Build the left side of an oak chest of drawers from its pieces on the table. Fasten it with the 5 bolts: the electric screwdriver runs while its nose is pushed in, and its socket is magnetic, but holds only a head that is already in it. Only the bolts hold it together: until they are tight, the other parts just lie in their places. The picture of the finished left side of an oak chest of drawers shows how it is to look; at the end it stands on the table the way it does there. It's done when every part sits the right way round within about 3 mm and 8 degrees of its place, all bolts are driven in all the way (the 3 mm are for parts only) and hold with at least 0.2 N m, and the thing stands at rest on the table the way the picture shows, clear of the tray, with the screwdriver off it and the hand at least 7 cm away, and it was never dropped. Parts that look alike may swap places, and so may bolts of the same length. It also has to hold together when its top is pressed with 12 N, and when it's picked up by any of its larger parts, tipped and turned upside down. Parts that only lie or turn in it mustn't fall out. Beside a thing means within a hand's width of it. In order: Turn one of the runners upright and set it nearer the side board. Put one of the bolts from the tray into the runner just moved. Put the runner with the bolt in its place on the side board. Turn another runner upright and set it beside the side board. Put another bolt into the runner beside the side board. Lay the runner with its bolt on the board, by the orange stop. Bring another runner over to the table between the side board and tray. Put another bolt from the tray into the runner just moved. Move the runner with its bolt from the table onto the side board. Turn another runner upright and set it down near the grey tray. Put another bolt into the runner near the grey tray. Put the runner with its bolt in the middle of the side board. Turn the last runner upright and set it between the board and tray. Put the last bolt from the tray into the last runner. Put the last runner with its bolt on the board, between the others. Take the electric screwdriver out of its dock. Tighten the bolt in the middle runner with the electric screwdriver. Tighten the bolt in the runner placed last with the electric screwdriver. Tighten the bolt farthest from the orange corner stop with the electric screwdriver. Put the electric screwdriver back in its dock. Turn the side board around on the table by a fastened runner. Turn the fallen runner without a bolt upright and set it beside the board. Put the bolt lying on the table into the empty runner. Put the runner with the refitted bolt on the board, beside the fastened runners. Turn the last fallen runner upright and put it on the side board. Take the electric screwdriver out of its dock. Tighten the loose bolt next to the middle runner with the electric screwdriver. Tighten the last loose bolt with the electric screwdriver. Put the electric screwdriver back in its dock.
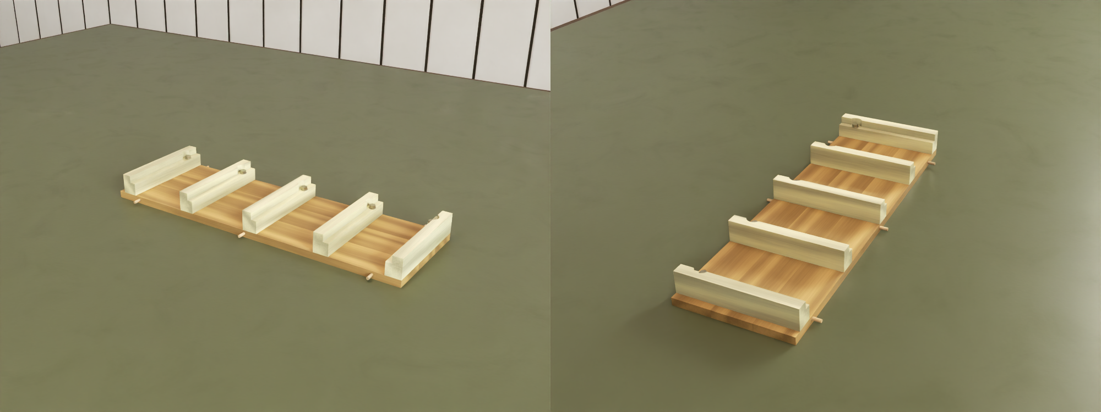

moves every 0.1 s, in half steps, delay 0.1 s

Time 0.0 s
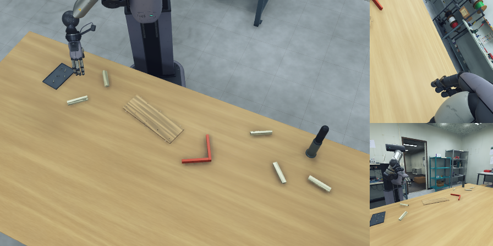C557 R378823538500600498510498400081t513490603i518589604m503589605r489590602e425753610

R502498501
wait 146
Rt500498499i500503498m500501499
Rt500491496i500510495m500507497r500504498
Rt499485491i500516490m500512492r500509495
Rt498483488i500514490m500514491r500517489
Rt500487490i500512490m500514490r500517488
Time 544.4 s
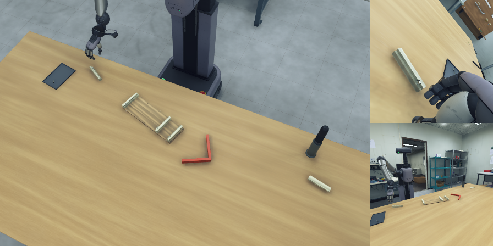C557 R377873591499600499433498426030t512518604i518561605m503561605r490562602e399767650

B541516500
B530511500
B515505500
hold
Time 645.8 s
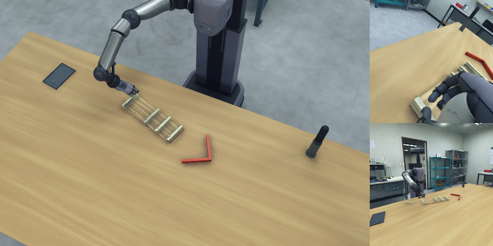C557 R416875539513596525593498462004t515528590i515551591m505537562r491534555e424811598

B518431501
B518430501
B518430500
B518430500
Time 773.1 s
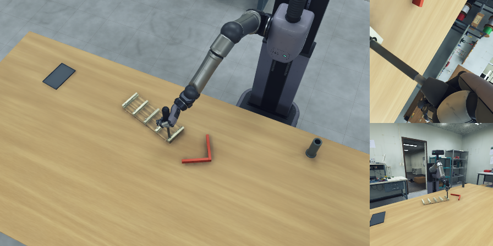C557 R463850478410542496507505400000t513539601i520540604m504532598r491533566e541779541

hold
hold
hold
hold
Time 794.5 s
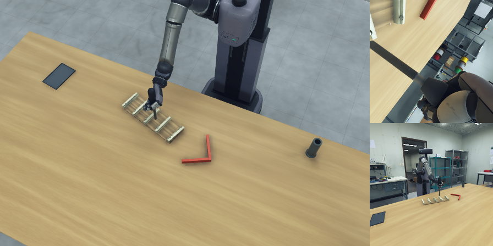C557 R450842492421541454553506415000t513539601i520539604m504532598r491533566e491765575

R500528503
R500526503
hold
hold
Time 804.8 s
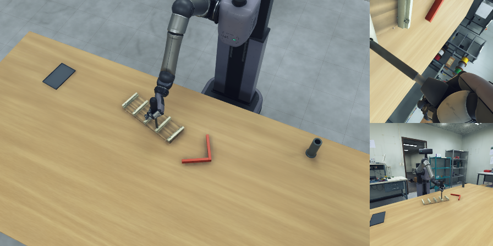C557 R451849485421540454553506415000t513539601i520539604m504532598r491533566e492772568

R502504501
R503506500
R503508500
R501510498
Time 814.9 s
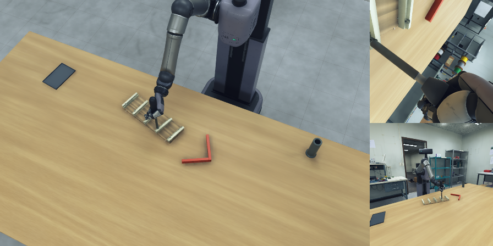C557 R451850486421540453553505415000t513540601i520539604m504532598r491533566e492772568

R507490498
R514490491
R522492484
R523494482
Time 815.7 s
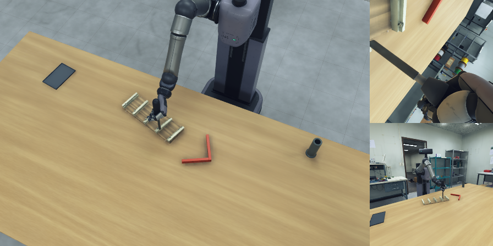C557 R454849483421540454553506415000t513539601i520539604m504532598r491533566e495772567

hold
hold
hold
hold
Rt499518491
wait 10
R500498503
R499500504
R499502504
R502504504
R502502504
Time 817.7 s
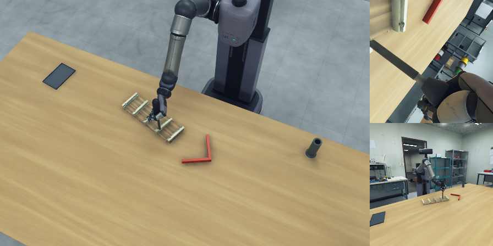C557 R454849483421540454553506415000t513540601i520539604m504532598r491533566e495772566

R499500504
R498498506
R498498506
R498498506
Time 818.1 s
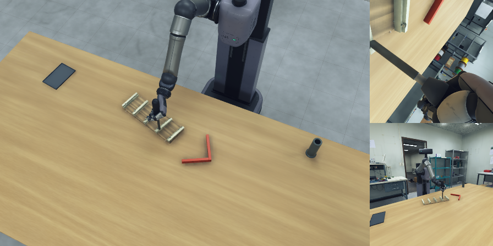C557 R453850484421540454553506415000t513540601i520539604m504532598r491533566e494772567

hold
hold
R499496502
R502496501
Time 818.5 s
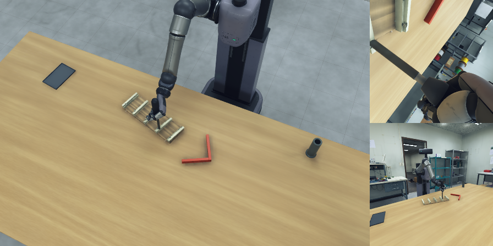C557 R453850484421540454553506415000t513540601i520539604m504532598r491533566e494772567

R503492500
R504490498
R504488498
R504490501
hold
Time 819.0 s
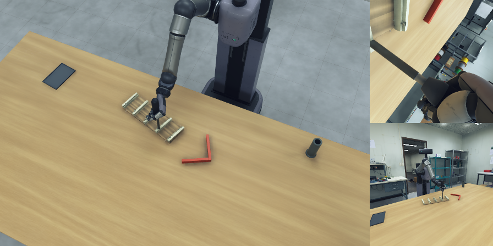C557 R453849484421540454553506415000t513540601i520539604m504532598r491533566e494772567

R503494502
hold
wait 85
R503494502
R504482505
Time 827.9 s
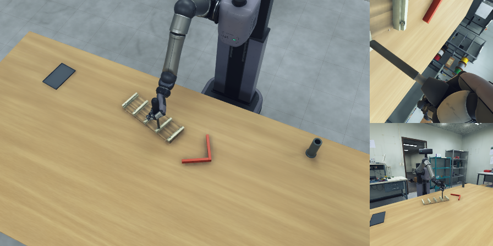C557 R453848484421540454553506415000t513540601i520539604m504532598r491533566e495771567

R503470512
R503458530e496464532
R502456551
R500464573
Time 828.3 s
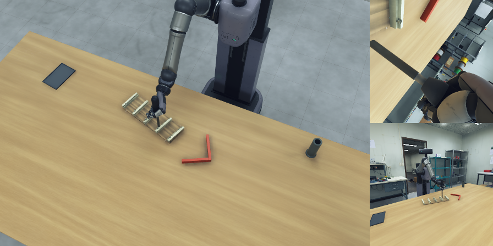C557 R453844487421540453553506415000t513540601i520539604m504532598r491533566e494766571

R500478587502500501500
R500494590
R501506583
R500518570503500500500
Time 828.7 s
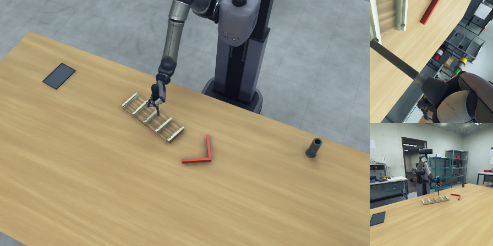C557 R453841500421539453553507415000t513540601i520539604m504532598r491533566e493760579

R501524556
R501526538e478506509
R502524524
hold
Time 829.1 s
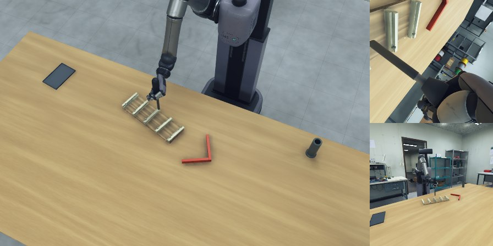C557 R452845508421539454553507415000t513540601i520539604m504532598r491533566e490760581

R502508507
hold
hold
hold
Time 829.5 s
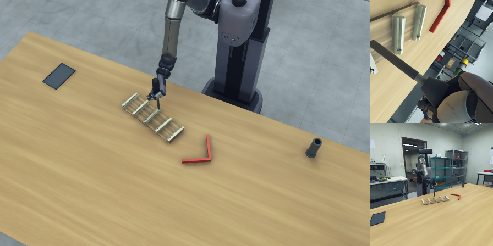C557 R452847510421540454553507415000t513540601i520539604m504532598r491533566e489761581

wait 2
B506494500
B516484500
B526475500
B529472500
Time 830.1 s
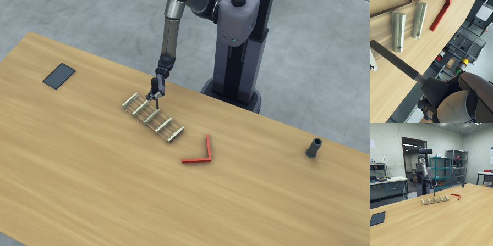C557 R448846508420539454553508415000t513540601i520539604m504532598r491533566e481761578

B525475500
B514486500
hold
hold
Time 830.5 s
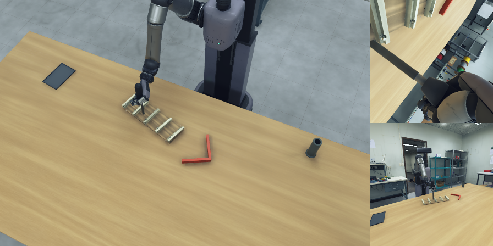C557 R434848503421540454553507415000t513540601i520539604m504532598r491533566e472761575

hold
hold
hold
hold
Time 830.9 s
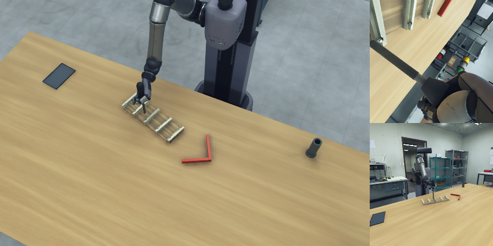C557 R435847504421540454553507415000t513540601i520539604m504532598r491533566e472761575

hold
hold
hold
hold
hold
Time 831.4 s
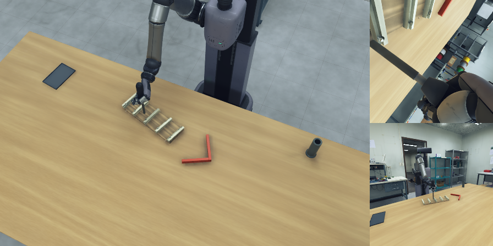C557 R435847504421540454553507415000t513540601i520539604m504532598r491533566e472761575

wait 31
R504498491
R507500480
R510502470
R511502468
R510502473
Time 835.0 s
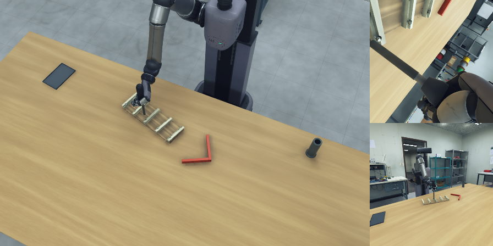C557 R436848500421540454553507415000t513540601i520539604m504532598r491533566e473762572

R510502480
R506502489
hold
hold
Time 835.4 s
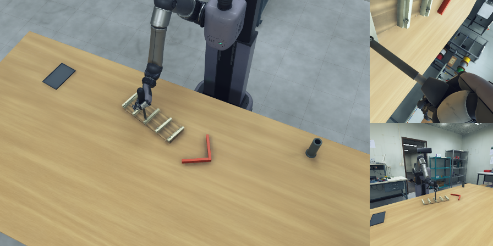C557 R437848497421540454553508415000t513540601i520539604m504532598r491533566e474764570

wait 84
R504498501
hold
R506498502
R506500502
hold
R502502501
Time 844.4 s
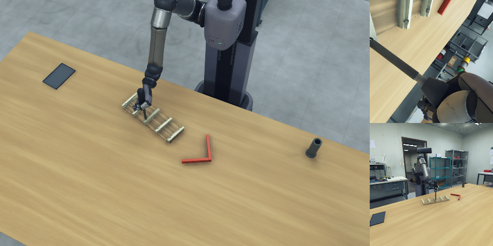C557 R437849497421540454553507415000t513540601i520539604m504532598r491533566e474764570

R502502501
hold
hold
hold
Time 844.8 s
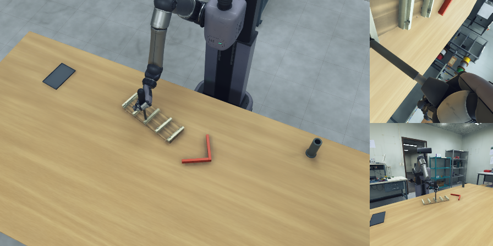C557 R437850497421540454553507415000t513540601i520539604m504532598r491533566e474764569

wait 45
R502498501
hold
R502500501
hold
hold
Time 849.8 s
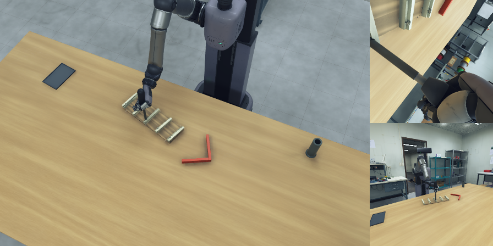C557 R437850497421540454553507415000t513540601i520539604m504532598r491533566e474764569

hold
hold
Ri493482490
Ri493482489
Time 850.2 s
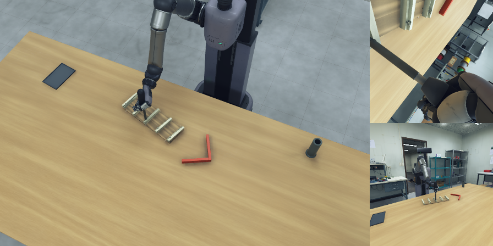C557 R437850497421540454553507415000t513540600i520540605m504532598r491533566e474765569

Ri493482490
hold
hold
hold
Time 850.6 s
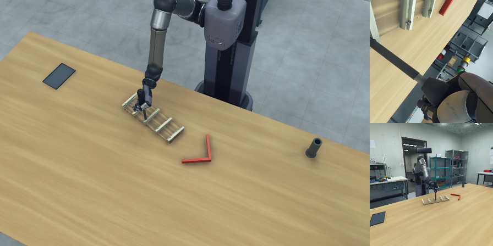C557 R437850497421540454553507415000t512540600i520540605m504532598r491533566e474765569

Rt499517492
hold
hold
hold
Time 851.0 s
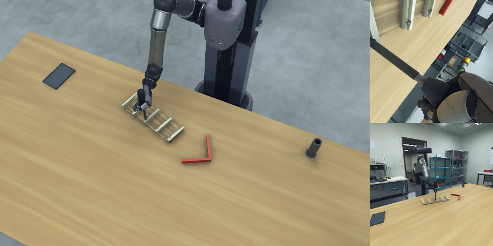C557 R437850497421540454553507415000t512540600i520540605m504532598r491533566e474765569

hold
Ri493481489
hold
Ri493481489
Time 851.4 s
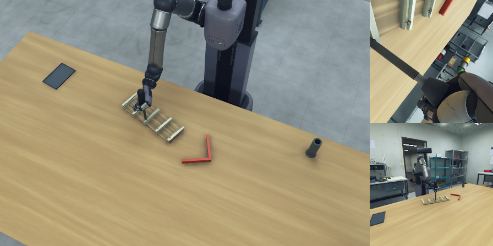C557 R437850497421540454553507415000t512540600i519538603m504531598r491533566e474765569

Rt500517492
Ri493482489
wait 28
R504500501
hold
hold
hold
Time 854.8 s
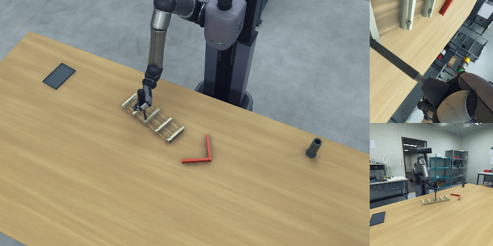C557 R437850497421540454553507415000t512540600i519538603m504531598r491533566e474765569

hold
hold
hold
hold
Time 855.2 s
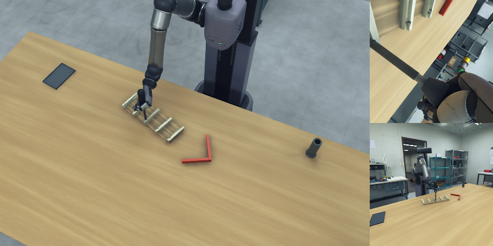C557 R437850497421540454553507415000t512540600i519537603m504531598r491533566e474765569

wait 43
R502500501
R502502501
hold
R503504500
hold
hold
hold
hold
hold
hold
hold
hold
hold
hold
hold
hold
hold
hold
hold
hold
hold
hold
hold
hold
hold
hold
hold
hold
hold
hold
hold
hold
hold
hold
hold
hold
hold
hold
hold
hold
hold
hold
hold
hold
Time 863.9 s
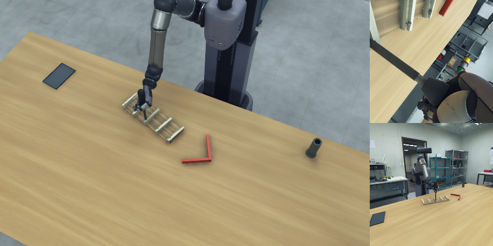C557 R437851497421540454553507415000t512540600i519537603m504531598r491533566e474765569

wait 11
R500504500
R501506498
hold
R503506500
R502506501
R502506501i493482489
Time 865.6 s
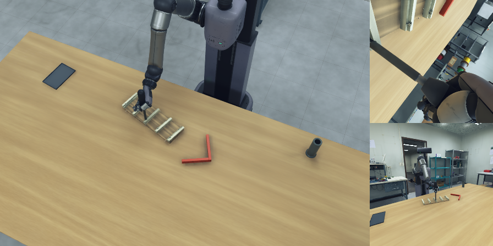C557 R437851497421540454553507415000t512540600i519537603m504531598r491534566e474765569

R502506501
R502506501i493483490
R502506501
Ri493482489
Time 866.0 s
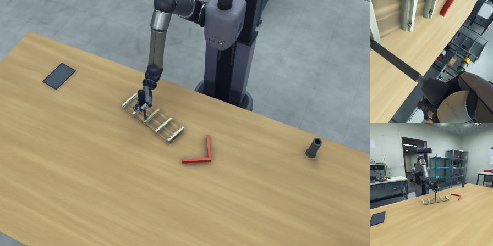C557 R437851497421540454553507415000t512540600i520538604m504531598r491533566e474766568

hold
hold
R500506500t501517492
hold
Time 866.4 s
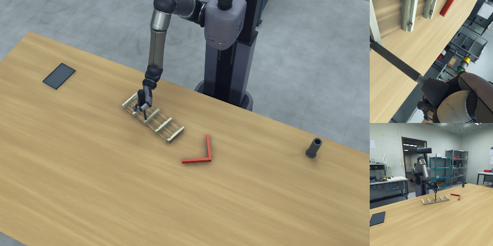C557 R437851497421540454553507415000t512540600i519538604m504531598r491534566e474766568

hold
hold
R502506501
hold
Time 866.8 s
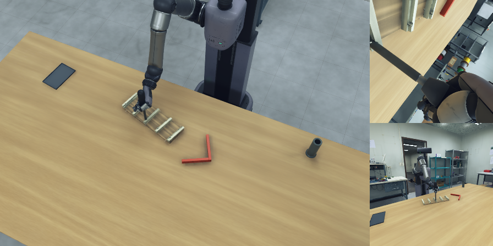C557 R437852497421540454553507415000t512540600i519538604m504531598r491534566e473766568

R502506501
hold
R502508501
hold
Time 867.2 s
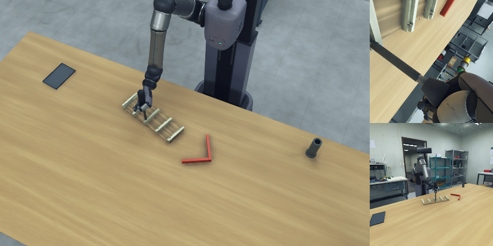C557 R437852497421540454553507415000t512540600i519538604m504531598r491534566e473766568

hold
hold
hold
hold
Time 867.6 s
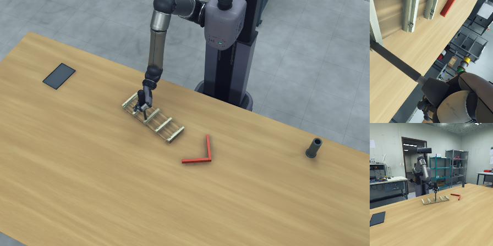C557 R437852497421540454553507415000t512540600i519538604m504531598r491534566e473766568

R502506501
hold
hold
R503506500
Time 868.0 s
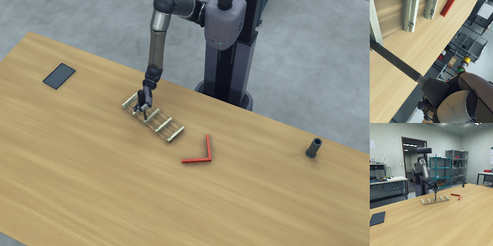C557 R437852497421540454553507415000t512540600i519538604m504531598r491533566e473766568

hold
R503508500
hold
hold
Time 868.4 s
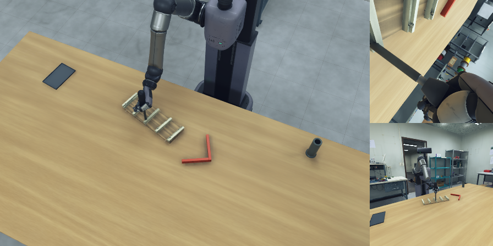C557 R437852497421540454553507415000t512540600i519538604m504531598r491534566e473766568

hold
R500506500
R500508500
hold
